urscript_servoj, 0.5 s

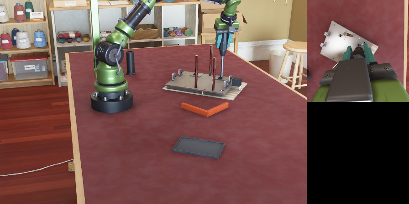R joints -23 42 -31 66 -108 -95 110, 521 140 188, 1 38 -92, 100 -2 0, 37. Camera -162 -1522 617, 20 91 -37, 98 -22 -1
servoj([-0.4059, 0.7251, -0.5368, 1.1565, -1.8792, -1.6632, 1.9155])
rq_move(155)

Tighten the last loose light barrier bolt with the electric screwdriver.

servoj([-0.4070, 0.7239, -0.5381, 1.1574, -1.8804, -1.6613, 1.9144])
rq_move(200)
